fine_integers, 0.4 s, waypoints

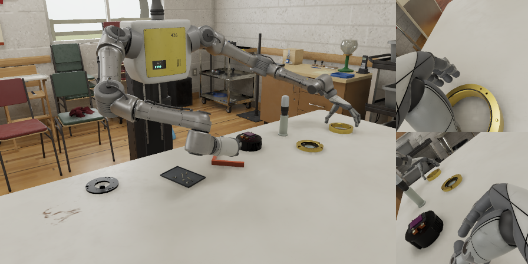R 580 3 99, -73 53 -43, 63 77 -10, 0, tips 18 39 122, 19 62 124, 7 47 81, -11 44 72. L 596 737 38, 8 -8 -99, -87 -49 -3, 104, tips 8 20 127, 25 -122 129, 6 -123 130, -11 -123 125. Base. Camera 1480 -739 583, -78 52 -35, 56 83 -2
58034,278,9894,-7386,-18933,-3288,0,1780,3932,12232,1922,6227,12421,664,4664,8052,-1056,4353,7155,59605,73690,3799,26837,-15763,1666,10370,764,2009,12742,2474,-12236,12907,648,-12302,12959,-1139,-12347,12546,0,0,0

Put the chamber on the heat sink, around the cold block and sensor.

58030,295,9902,-7386,-18931,-3287,0,1796,3901,12266,1890,6165,12437,658,4671,8069,-1058,4350,7178,59584,73298,1973,26836,-15765,1667,10370,760,1963,12718,2458,-12200,12851,649,-12261,12907,-1146,-12384,12465,1,17,0
